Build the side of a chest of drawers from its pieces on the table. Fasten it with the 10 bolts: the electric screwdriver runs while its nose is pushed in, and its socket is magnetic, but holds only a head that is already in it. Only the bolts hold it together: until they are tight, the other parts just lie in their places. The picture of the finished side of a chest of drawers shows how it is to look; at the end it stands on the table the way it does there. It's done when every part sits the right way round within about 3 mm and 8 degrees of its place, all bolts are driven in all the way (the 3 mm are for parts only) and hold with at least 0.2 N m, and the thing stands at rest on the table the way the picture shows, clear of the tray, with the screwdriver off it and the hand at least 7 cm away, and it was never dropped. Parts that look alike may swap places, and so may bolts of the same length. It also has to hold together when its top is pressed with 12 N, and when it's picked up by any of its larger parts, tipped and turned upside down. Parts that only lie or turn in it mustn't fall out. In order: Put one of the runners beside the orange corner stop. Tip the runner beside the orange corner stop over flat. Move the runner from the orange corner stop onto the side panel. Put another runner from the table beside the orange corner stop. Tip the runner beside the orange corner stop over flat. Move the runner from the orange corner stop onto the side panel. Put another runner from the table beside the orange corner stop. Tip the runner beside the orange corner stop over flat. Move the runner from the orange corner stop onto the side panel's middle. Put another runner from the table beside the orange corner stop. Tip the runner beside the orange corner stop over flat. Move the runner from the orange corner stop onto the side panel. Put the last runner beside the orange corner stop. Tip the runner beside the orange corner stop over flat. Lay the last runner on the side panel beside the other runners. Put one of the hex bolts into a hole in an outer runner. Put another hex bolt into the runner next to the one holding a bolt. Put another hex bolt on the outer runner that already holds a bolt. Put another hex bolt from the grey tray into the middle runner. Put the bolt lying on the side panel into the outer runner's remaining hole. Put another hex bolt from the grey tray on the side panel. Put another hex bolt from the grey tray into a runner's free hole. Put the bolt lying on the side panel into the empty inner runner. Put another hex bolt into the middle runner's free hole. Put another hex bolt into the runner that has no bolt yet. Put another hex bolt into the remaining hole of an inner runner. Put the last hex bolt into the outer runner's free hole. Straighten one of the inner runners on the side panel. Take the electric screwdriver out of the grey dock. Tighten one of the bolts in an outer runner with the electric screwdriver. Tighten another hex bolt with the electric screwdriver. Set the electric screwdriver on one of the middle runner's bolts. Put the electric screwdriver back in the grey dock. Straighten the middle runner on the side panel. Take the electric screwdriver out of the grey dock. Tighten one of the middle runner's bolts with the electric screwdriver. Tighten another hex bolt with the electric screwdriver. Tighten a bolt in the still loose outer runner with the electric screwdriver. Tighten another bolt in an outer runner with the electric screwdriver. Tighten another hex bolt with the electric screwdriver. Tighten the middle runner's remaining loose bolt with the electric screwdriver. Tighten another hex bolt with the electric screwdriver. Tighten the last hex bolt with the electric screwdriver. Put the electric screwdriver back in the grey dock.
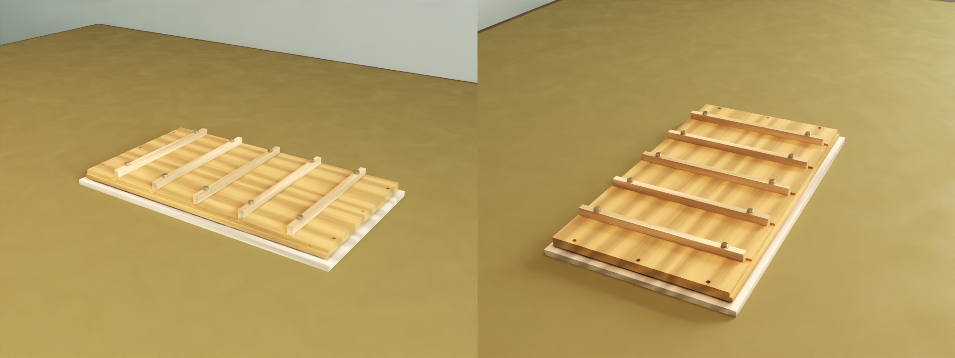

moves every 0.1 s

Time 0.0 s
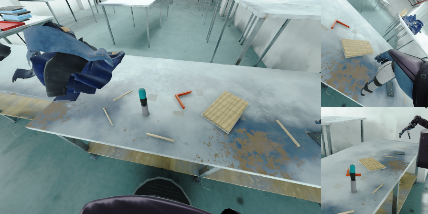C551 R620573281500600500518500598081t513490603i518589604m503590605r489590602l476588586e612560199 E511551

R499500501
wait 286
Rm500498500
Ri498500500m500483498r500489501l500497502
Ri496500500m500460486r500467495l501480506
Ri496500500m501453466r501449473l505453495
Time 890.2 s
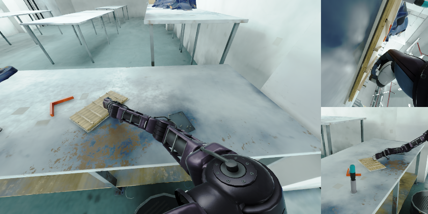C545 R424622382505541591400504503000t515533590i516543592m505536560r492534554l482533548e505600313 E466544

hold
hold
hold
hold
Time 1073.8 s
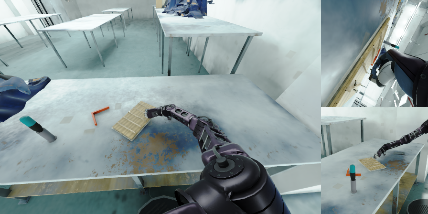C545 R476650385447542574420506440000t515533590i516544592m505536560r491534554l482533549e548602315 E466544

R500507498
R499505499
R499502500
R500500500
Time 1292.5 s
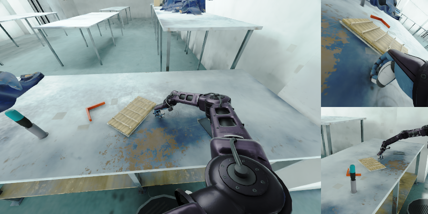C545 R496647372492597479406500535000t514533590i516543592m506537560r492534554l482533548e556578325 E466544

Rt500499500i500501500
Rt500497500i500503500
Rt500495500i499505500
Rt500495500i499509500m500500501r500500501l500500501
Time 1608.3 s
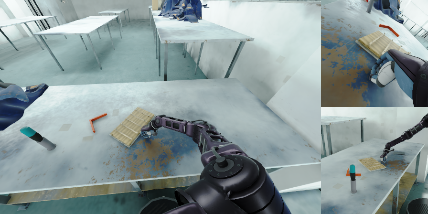C545 R474674349492597478406500534000t515533590i516543591m506536560r492534553l482533548e547605313 E466544

R500507499
hold
hold
hold
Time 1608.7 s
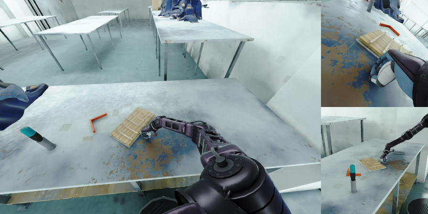C545 R474675349492597478406500534000t515533590i516543591m506536560r492534553l482533548e546606312 E466544

hold
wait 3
Rt500498500i500502500
Rt500496500i500504500
Rt500493500i499509500
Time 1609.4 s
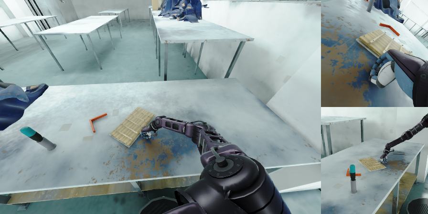C545 R474675349492597478406500534000t515531590i516545591m506536560r492534553l482533548e546606312 E466544

Rt500496500m500500501r500500501l500500501
Rt500497501m500500502r500500502
Rl500500501
Rl500500501
Ri500500501m499500501
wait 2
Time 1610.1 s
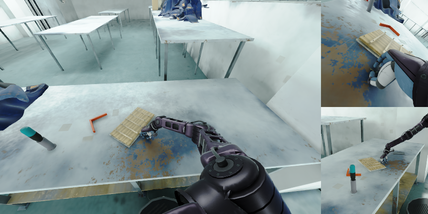C545 R474675349492597478406500534005t515526591i515552592m505536562r492534555l482533549e546606312 E466544

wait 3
R501497500
R502493502i500499499
R503491505t500504498i500495498m500501500
R504491507t501510495i502491495m500500498r500500498l501500498
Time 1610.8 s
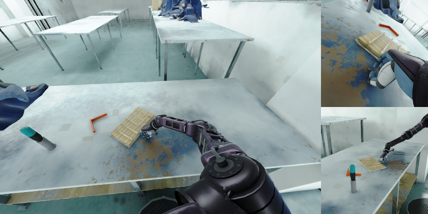C545 R475673350492597478406500534004t515527590i515551591m505536562r492534555l482533549e547605313 E466544

R505492510t501514493i502487493m500500497
R505494511t501511495i502490495r500500498
R503496507t499494503i497507504m500500502r500500502l500500502
R501498502r500500502l500500502
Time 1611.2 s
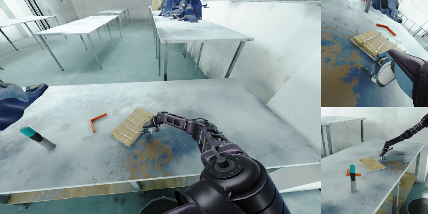C545 R477671354492597478406500534000t515535587i519543588m505536559r492534553l482533548e547604314 E466544

hold
Rl500500501
Rt500499501
hold
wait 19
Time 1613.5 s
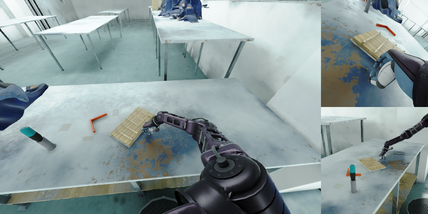C545 R477671354492597478406500534002t514528591i515551592m505536562r492534555l482533550e547604314 E466544

R499501496
R497502494500501500500
R495504491500502500500
R494504490501503500500
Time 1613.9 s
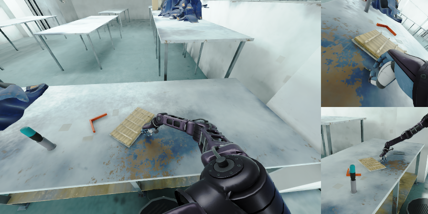C545 R476672351492597478407500536002t514528591i515551592m505536562r492534555l482533550e547604313 E466544

R494505490
R496506491500502500500e500500499
R497506494
R499504498500501500500
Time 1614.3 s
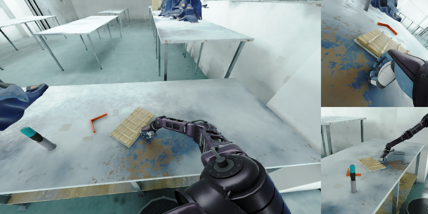C545 R474675349491597479408500538002t514528591i515551592m505536562r492534555l482533550e547605313 E466544

R500504498
hold
R500501499
hold
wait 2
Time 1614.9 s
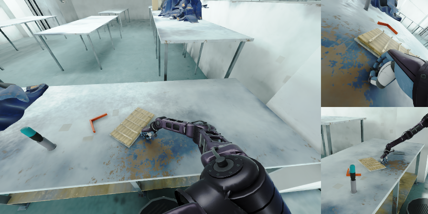C545 R474676349491597479408500539002t515529590i515551592m505536562r492534555l482533550e547606312 E466544

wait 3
Rt500505500i500495500
hold
Ri501495500
R499500499t500503500i501495500
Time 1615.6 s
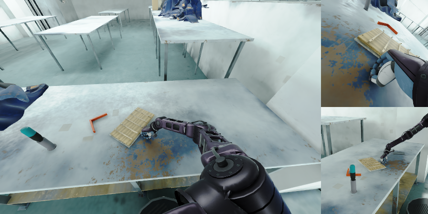C545 R475676349491597479408500539000t515533590i516546592m505536562r492534555l482533550e547606312 E466544

R499501499t500503500
Rt500499499i500499499
Rt500501498i500498498m500500499r500500499l500500499
Rt500501499m500500498r500500498l500500498
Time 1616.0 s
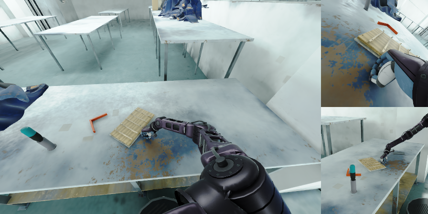C545 R474676349491597479408500538000t515533590i516544591m505536562r492534555l482533550e547606312 E466544

R500500499t500502499m500500497
Rt500502500i500498500r500500498l500500498
Rm500500498r500500498
R500501499l500501498
Rm500501499
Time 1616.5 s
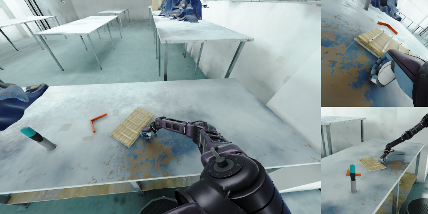C545 R474676349491597479408500539000t515533590i516544591m505536558r492534552l482533547e547606312 E466544

hold
Rm500500499
hold
hold
Re498515488
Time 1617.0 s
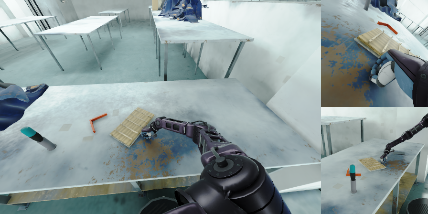C545 R474676349491597479408500538000t515533590i516544591m505537557r492534551l482534546e547606312 E466544

R500500499
R501498498
R500495498i500499499
R500489499m500500501
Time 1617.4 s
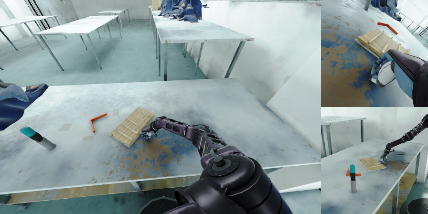C545 R475675348492597479408500539000t515533590i516544592m505537557r492534551l482534546e547609309 E466544

R500483500l501500501
R499478500
R499476499
R499475499t500501499
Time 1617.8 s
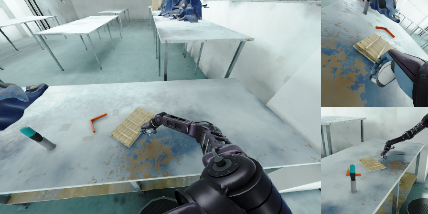C545 R475666349491597479408500539000t515534590i516544591m505537558r492534552l482534547e551606311 E466544

R499477499
R499481499m500500501r500500501
R499486499t500501500l500499500
R499492499i500499500
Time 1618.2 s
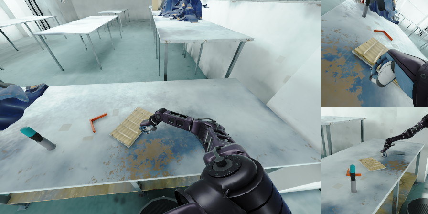C545 R474659349492597479408500539000t515533590i516544591m505536559r492534552l482533547e553603313 E466544

hold
hold
Ri500498499
hold
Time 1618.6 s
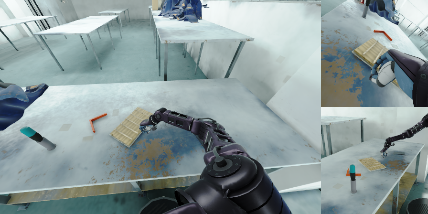C545 R474658349491597479408500539000t515534590i516544592m505536559r492534552l482533547e554603313 E466544

hold
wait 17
R499500499501500499500
R498499500504500498500l500500501
R496498500508500497500i500499500
